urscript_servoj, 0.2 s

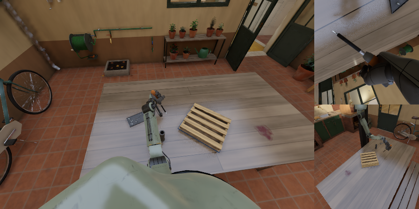R joints -60 20 83 -38 -41 -86, 563 551 172, 99 9 7, -3 76 -65, 0, tips 44 76 123, 27 49 78, 7 48 78, -14 45 70. Torso joints 629. Base. Head 50 50. Camera 80 60 845, 41 49 -77, 76 -64 0
servoj([-1.0514, 0.3460, 1.4425, -0.6682, -0.7090, -1.4937])
rq_move(255)
set_thumb([0.044, 0.076, 0.123])
set_index([0.027, 0.049, 0.078])
set_middle([0.007, 0.048, 0.078])
set_ring([-0.014, 0.045, 0.070])
set_torso([0.629])
set_base([0.000, 0.000, 0.0000])
set_head([0.8706, 0.8722])

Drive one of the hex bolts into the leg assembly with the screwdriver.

servoj([-0.9804, 0.3459, 1.4524, -0.6860, -0.6625, -1.4178])
set_thumb([0.043, 0.078, 0.122])
set_index([0.028, 0.056, 0.070])
set_middle([0.007, 0.057, 0.073])
set_ring([-0.014, 0.051, 0.065])
set_base([0.000, 0.000, -0.0001])
set_head([0.8679, 0.8725])
